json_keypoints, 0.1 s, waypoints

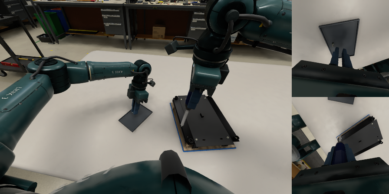R 365 -76 1008, -1 -1 -100, 99 -15 -1, 29. L 460 131 797, -34 13 -93, -75 -63 19, 11. Base. Head 10 45. Camera 110 14 1256, 70 12 -71, 17 -98 0
{"right": {"points": [366.5, -75.1, 1128.1, 341.2, -72.4, 1008.3, 389.3, -79.7, 1007.8]}, "left": {"points": [501.2, 115.5, 908.5, 448.4, 120.8, 799.7, 472.2, 140.6, 793.7]}, "base": [0.0, 0.0, 0.000], "head": [0.174, 0.785]}

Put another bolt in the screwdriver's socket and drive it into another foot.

{"right": {"points": [378.0, -55.5, 1134.4, 367.9, -52.4, 1014.5, 386.4, -59.9, 1014.4]}, "left": {"points": [480.9, 127.9, 918.5, 431.8, 95.6, 812.7, 457.3, 110.1, 801.2]}, "base": [-0.4, 1.0, 0.000], "head": [0.166, 0.777]}
